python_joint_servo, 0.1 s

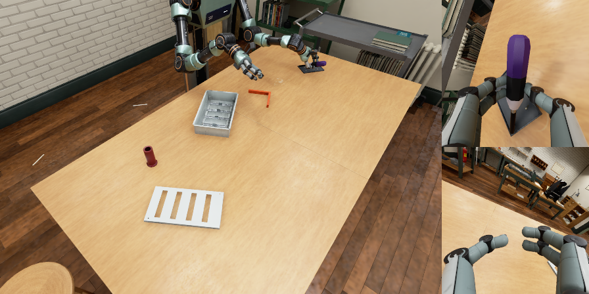R joints 27 29 105 15 -64 74, 701 -401 304, 92 -14 -36, 6 -87 49, 20, tips 0 -19 129, 12 18 131, -12 18 131. L joints 31 -11 72 -50 -79 95, 668 297 71, 41 61 -68, 18 -78 -59, 24, tips 0 21 145, 12 -20 146, -12 -20 146. Torso joints 652. Base. Camera 1196 -1226 877, -45 52 -72, 76 65 -1
right.servo_j([0.477, 0.506, 1.836, 0.266, -1.109, 1.292])
right.gripper.move(0.020)
right.move_thumb(0.000, -0.019, 0.129)
right.move_index(0.012, 0.018, 0.131)
right.move_middle(-0.012, 0.018, 0.131)
left.servo_j([0.540, -0.191, 1.263, -0.876, -1.372, 1.657])
left.gripper.move(0.024)
left.move_thumb(0.000, 0.021, 0.145)
left.move_index(0.012, -0.020, 0.146)
left.move_middle(-0.012, -0.020, 0.146)
torso.move(0.652)
base.move(0.000, 0.000, 0.000)

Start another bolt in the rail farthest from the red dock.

right.servo_j([0.476, 0.507, 1.837, 0.266, -1.109, 1.293])
right.move_thumb(0.000, -0.018, 0.129)
right.move_index(0.012, 0.017, 0.131)
right.move_middle(-0.012, 0.017, 0.131)
left.servo_j([0.527, -0.141, 1.351, -0.687, -1.408, 1.565])
left.gripper.move(0.009)
left.move_thumb(0.000, -0.001, 0.136)
left.move_index(0.012, -0.003, 0.140)
left.move_middle(-0.012, 0.000, 0.138)
